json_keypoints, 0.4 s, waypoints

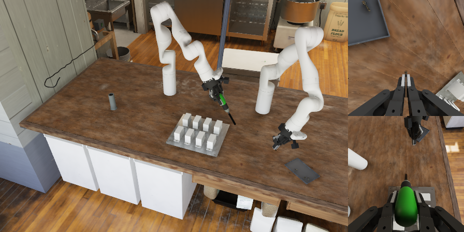R 419 119 282, -5 50 -87, 100 0 -6, 34. L 460 447 82, 3 -34 -94, 61 -74 28, 2. Camera 1689 368 1190, -72 -30 -62, -36 93 -3
{"right": {"points": [424.8, 58.7, 385.4, 391.7, 118.6, 283.2, 445.8, 118.4, 279.9]}, "left": {"points": [457.1, 487.6, 194.9, 467.0, 439.1, 85.1, 453.9, 455.1, 78.9]}}

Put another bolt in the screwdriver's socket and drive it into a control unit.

{"right": {"points": [423.7, 58.4, 385.9, 396.1, 118.9, 283.6, 440.5, 118.7, 281.1]}, "left": {"points": [444.6, 474.0, 195.7, 451.7, 413.0, 92.1, 447.2, 430.5, 83.5]}}
